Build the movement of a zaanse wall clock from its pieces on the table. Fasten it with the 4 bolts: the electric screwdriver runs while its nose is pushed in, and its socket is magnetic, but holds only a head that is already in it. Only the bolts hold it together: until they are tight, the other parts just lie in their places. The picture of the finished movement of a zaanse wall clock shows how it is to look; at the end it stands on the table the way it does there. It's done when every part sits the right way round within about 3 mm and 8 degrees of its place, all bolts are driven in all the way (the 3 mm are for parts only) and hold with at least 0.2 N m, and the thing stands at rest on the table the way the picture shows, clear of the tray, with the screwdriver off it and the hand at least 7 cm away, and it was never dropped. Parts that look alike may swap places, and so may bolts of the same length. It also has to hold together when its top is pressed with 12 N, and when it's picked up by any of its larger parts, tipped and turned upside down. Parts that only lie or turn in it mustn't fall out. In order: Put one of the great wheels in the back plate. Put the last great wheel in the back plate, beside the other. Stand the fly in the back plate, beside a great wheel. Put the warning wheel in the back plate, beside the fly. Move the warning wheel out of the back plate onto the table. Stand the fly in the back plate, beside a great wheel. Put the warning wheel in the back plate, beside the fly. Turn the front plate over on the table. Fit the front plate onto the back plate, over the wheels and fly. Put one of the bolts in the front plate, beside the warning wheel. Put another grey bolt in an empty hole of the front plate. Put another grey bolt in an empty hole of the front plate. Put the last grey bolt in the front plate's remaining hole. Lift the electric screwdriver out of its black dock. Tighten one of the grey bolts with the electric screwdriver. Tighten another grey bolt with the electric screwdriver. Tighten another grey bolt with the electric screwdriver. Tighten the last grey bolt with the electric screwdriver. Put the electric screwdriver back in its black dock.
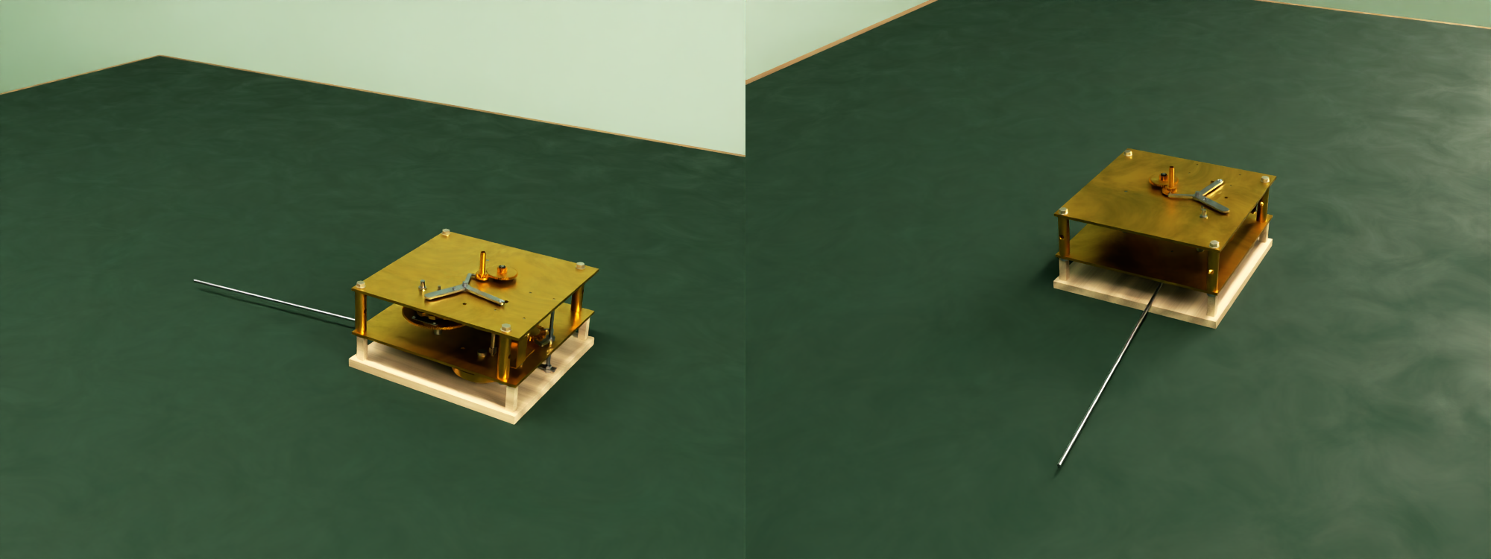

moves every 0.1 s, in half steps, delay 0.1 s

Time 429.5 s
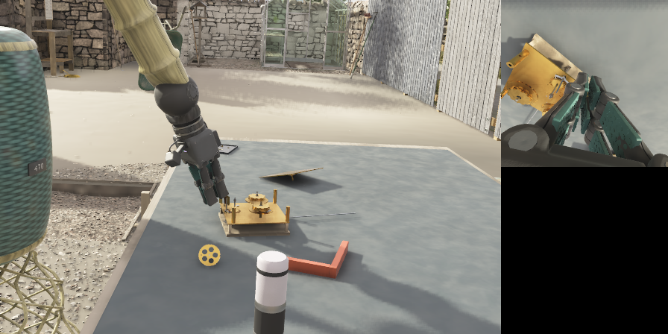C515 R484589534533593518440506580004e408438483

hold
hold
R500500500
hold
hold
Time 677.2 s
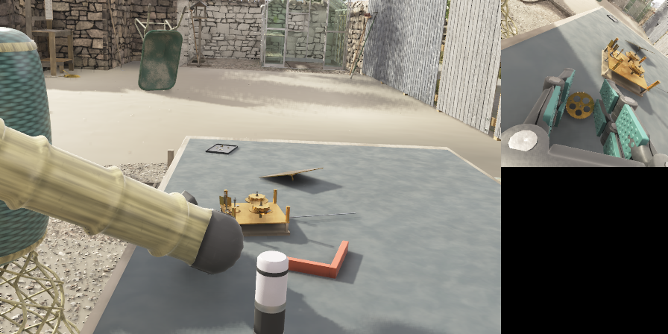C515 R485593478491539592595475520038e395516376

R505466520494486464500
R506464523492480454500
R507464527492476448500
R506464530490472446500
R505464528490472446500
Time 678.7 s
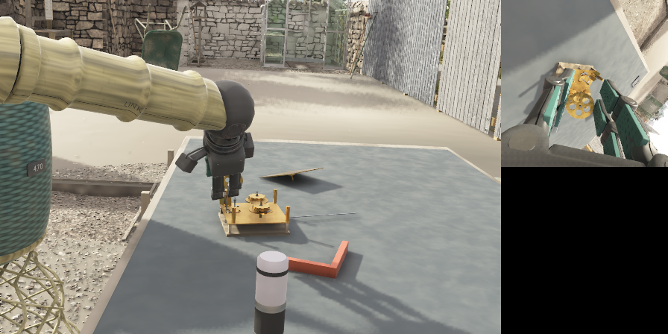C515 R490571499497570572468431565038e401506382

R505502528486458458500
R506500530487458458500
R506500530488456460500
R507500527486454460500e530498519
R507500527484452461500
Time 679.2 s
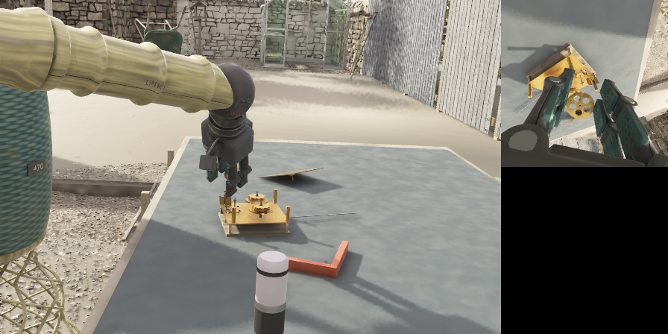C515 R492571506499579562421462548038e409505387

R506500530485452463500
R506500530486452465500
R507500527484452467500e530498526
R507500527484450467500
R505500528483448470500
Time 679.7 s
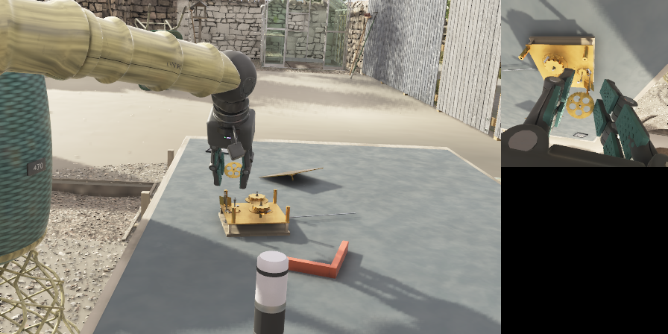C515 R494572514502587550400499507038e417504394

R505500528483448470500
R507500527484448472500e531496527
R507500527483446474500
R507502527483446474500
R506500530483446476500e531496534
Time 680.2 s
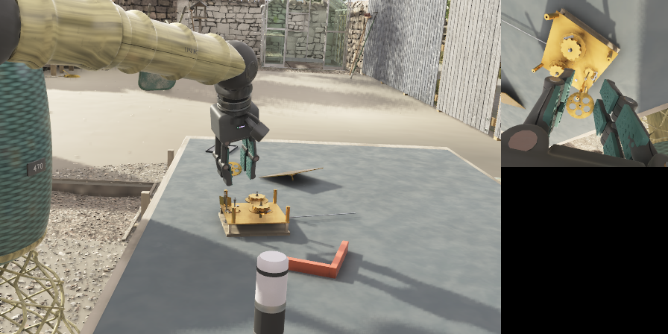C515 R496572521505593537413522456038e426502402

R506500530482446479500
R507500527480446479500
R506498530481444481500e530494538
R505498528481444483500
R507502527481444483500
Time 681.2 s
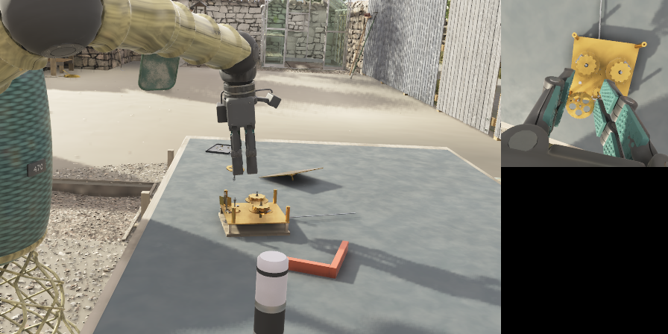C515 R500572536511599510509510401038e442498423

R504530511490472495500
R503536508495484498500
R499536503e512520504
R500530500
R500522500500500500500
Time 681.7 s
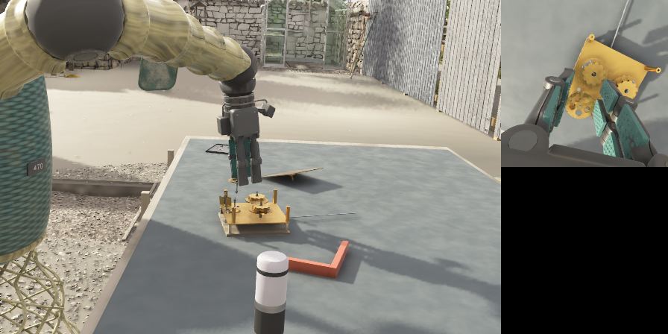C515 R501580540513599505532500405038e447500428

R499512503
hold
R500500500
hold
hold
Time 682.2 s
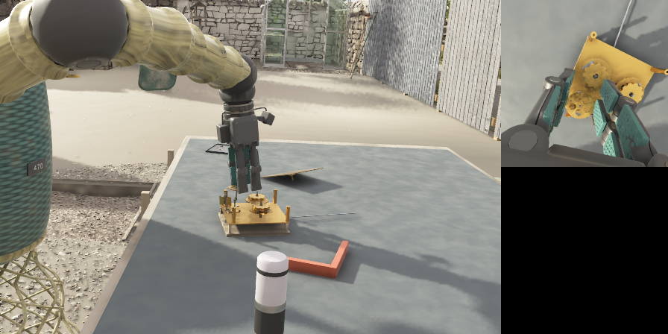C515 R501583540513599505532500405038e447502429

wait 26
R500502500
R497504499
R497506499
R497508499
R498508501
R500506500
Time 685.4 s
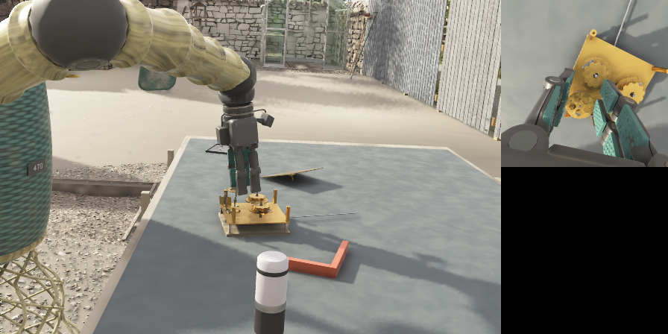C515 R500585539513599505532500405038e447502428

hold
hold
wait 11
R498502501
hold
R500504500
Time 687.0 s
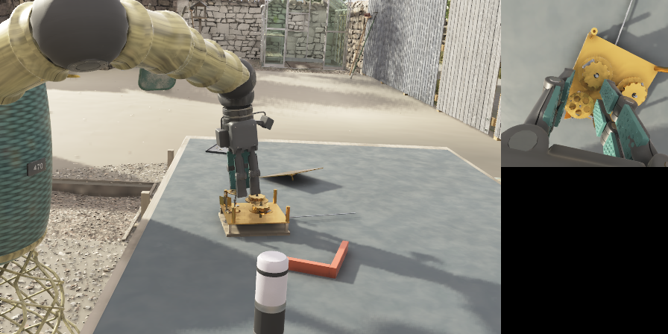C515 R500586539513599505532500405038e448502428

hold
R500502500
R500502500
hold
R501502502
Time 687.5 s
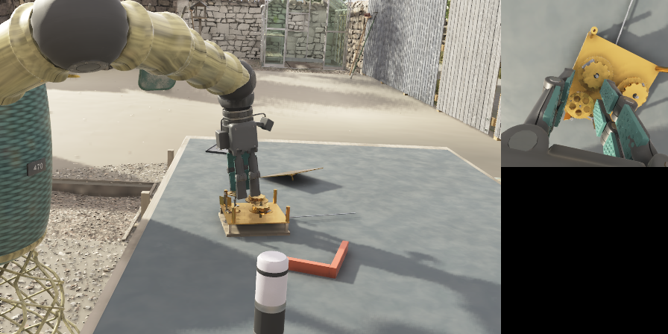C515 R500586539513599505532500405038e448503428

R499502503
R498502501
R500500500
hold
hold
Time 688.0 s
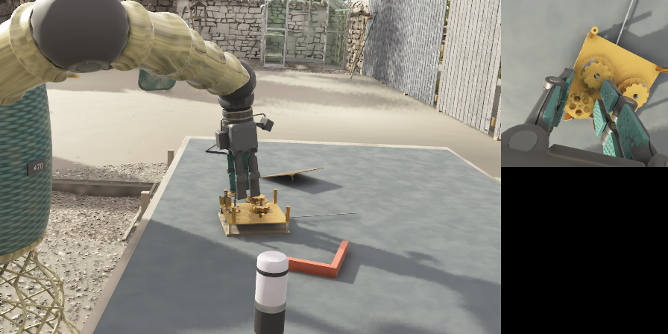C515 R500587539513599505532500405038e448503429

hold
hold
hold
hold
hold
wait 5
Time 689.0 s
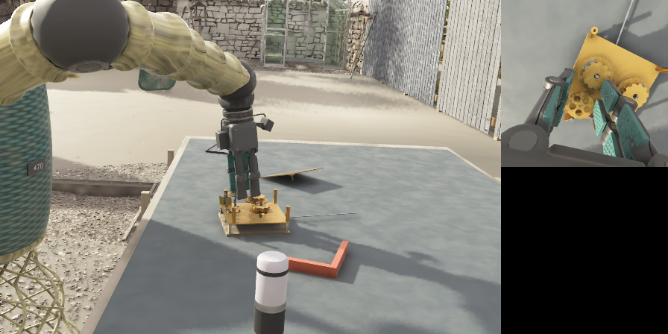C515 R500587539513599505532500405038e448503429

hold
R499498504499500503500
R500498506499500504500
hold
hold
hold
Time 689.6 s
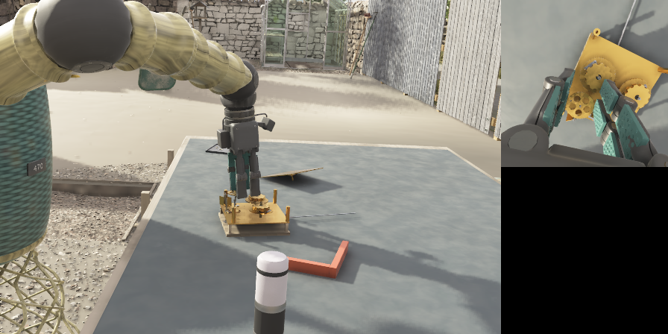C515 R500586540511599504532501405038e448503430

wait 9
R500502500499498498500
R500504500
hold
hold
hold
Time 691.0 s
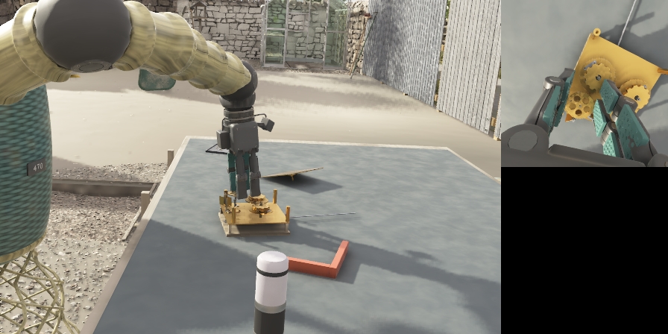C515 R500587540512599504533500406038e448503430

hold
hold
hold
hold
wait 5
R500500500499504498500
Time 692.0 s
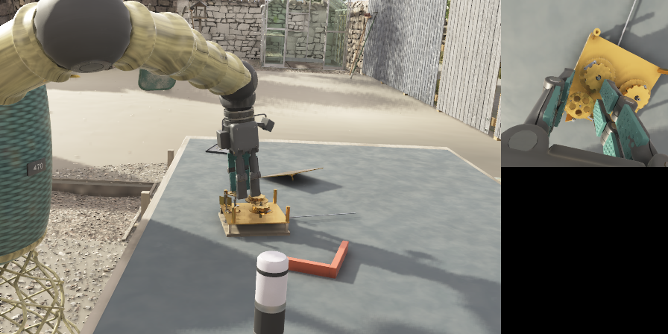C515 R500587540512599504533500406038e448503430

R499498498499506498500
hold
R500498500500502500500
hold
hold
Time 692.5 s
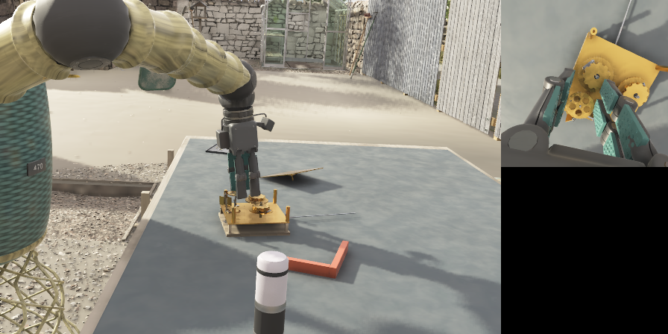C515 R500586540513599504530500405038e448502430

R500500500
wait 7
R498500501501496497500
R496502501502492495500
R498500501501494497500
hold
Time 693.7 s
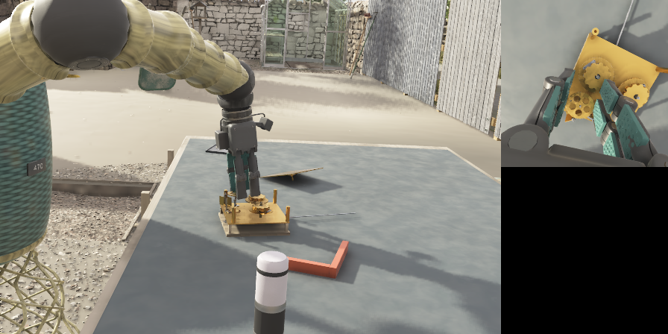C515 R500587540514599505533500405038e447502429

hold
hold
hold
hold
hold
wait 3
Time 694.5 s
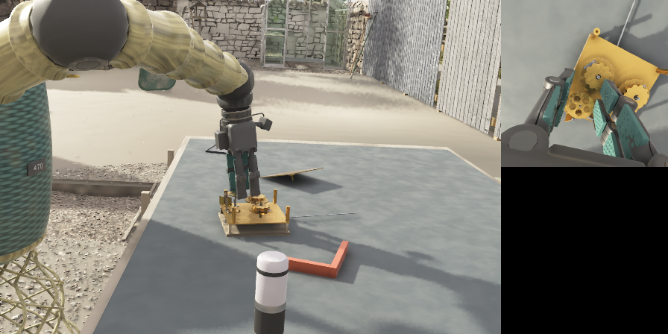C515 R500587540514599505533500406038e448502429

hold
hold
hold
R500502500
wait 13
R503500501500504500500
R503498501
hold
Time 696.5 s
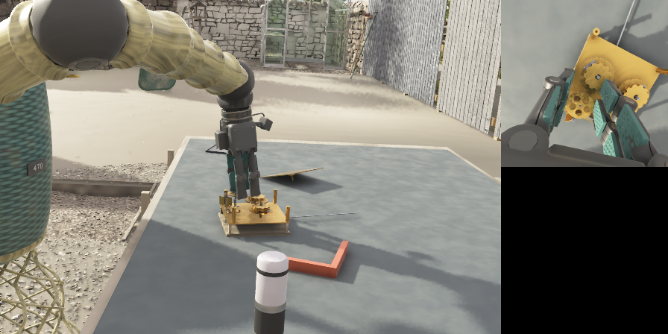C515 R501587540514599505532500405038e448502429

hold
hold
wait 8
R500502500501500502500
R501502502501500504500
R501502502499498504500
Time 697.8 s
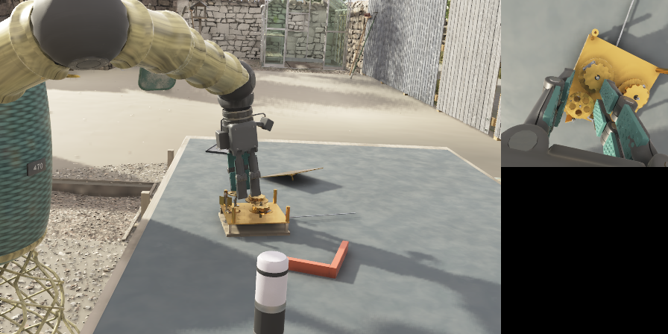C515 R501587540513599505532501405038e448502429

hold
R498502501500500500500
hold
hold
hold
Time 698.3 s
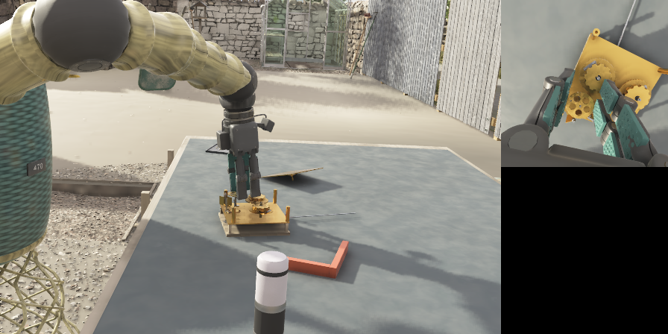C515 R500587540512599505532501405038e448503429

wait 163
R500500500501500497500
R499500498504500492500
R497498499506500492500
hold
R500500500
hold
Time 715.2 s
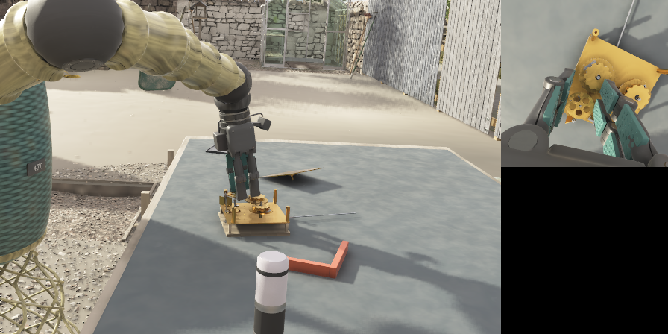C515 R500587540516598508532502405038e447502427

hold
hold
hold
R500500500499500498500
hold
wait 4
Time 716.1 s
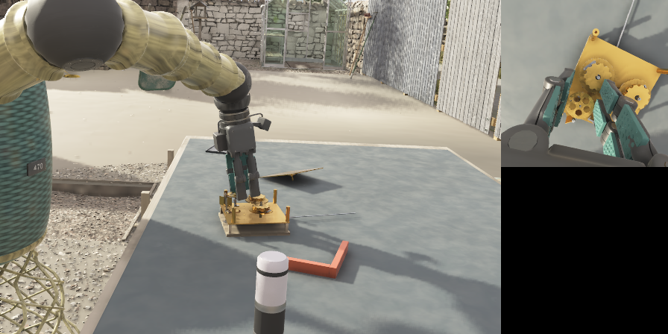C515 R500587540517598508532502405038e447502427

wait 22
R501500502500500500500
R500502500e503510497
R500502500501500502500
hold
hold
hold
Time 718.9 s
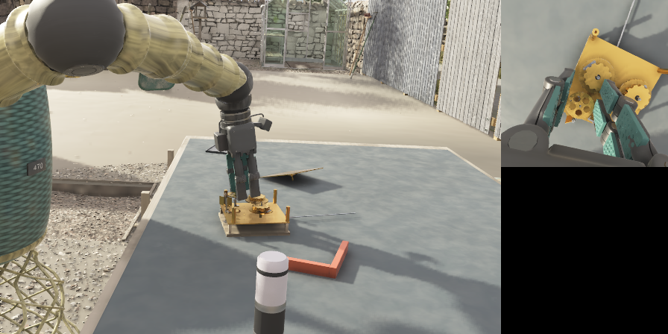C515 R500587540516598508532503405038e447504426

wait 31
R500502500501500497500
R500504500501504497500
R499504498499516498500
R501506497499530498500
R501506496499536496500e499482515
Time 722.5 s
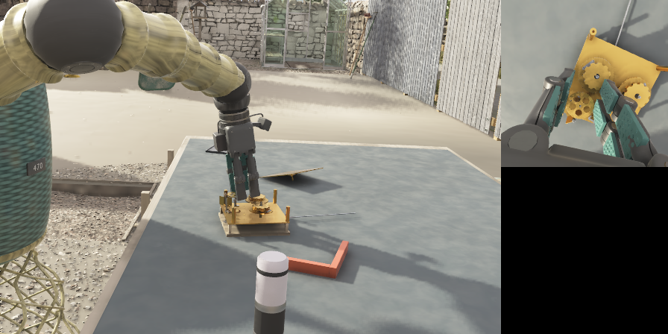C515 R500587539517598508527503404038e447502427

R501506496499538496500
R501506496501538497500
R501506496503530497500e499492504
R500506500503502497500
R501506504503476497500
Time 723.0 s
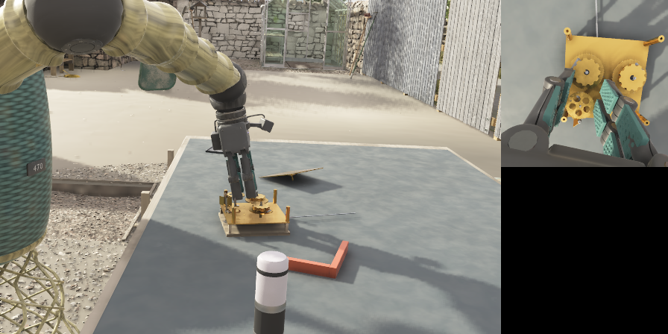C515 R500587538521598501495502400038e446497430

R502506506503466497500e497524478
R502506506503464497500
R500506506501464497500
R500506506499470496500
R501506502499496496500e502502499
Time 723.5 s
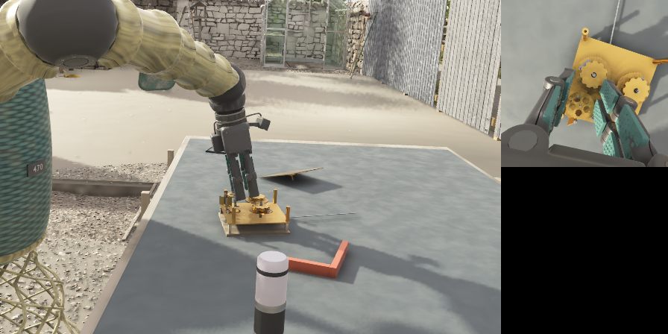C515 R500587539521597509524504403038e445501425

R501506497499524496500
R501506496499536496500e501482516
R501506496499538496500
R501506496501536497500
R501506496503530497500e501492508
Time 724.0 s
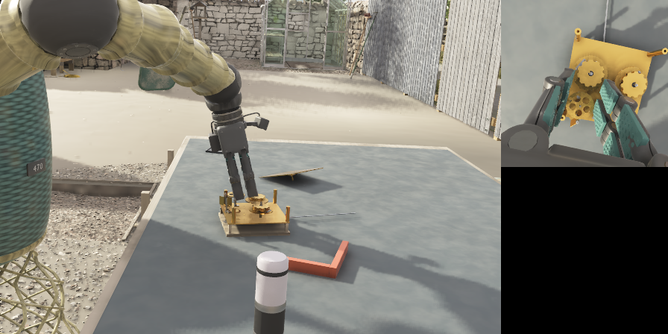C515 R500587539525597504507502400038e445498428

R500506500503504497500
R501506504503476497500
R502506506501466497500e499520479
R500506506499464496500
R500506506499464496500
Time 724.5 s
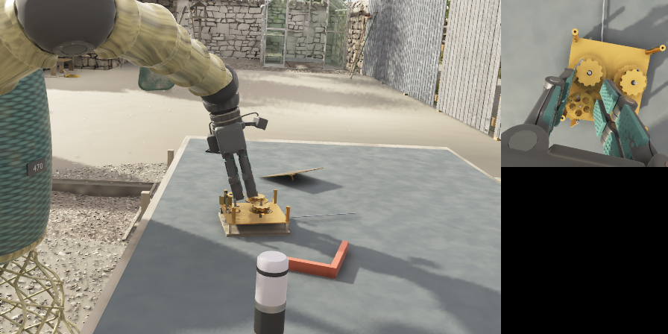C515 R500587538527596506510504401038e444498426

R500506506501466497500e498522482
R501506504501480497500
hold
hold
hold
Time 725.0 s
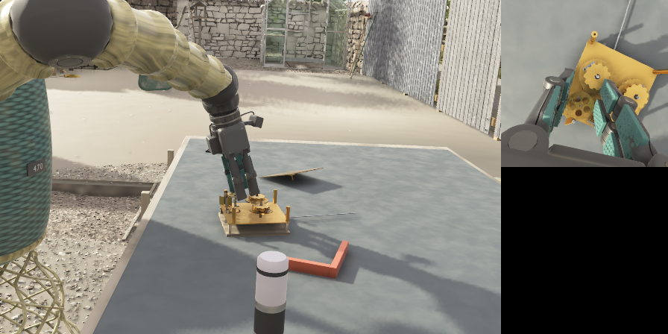C515 R500586539527596512532503405038e444501424

hold
hold
hold
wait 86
R499504498504500499500
R499504496507500495500
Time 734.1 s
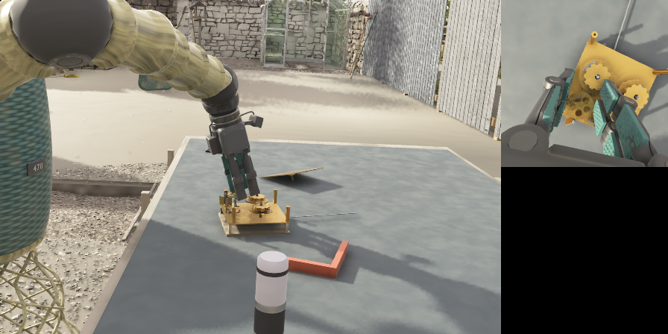C515 R500586539527595512532503405038e444501424

hold
R499504498
hold
hold
hold
hold
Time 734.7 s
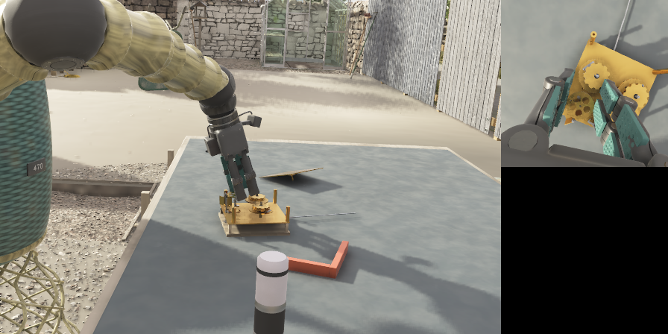C515 R499586539529594515532505405038e443502421

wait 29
R500504500499498503500
R500504500497498503500
hold
R500504500
hold
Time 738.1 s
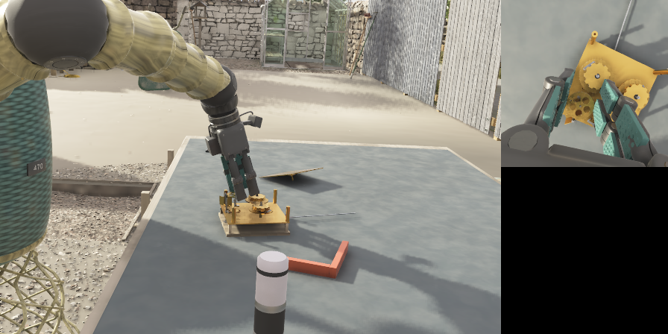C515 R499586539528595514533504406038e443501422

hold
hold
hold
hold
hold
hold
hold
hold
hold
hold
hold
hold
hold
hold
hold
hold
hold
hold
hold
hold
hold
hold
hold
hold
hold
hold
hold
hold
hold
hold
hold
hold
hold
R500506500502504499500
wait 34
R500506500500500500515
R500506500500500500507
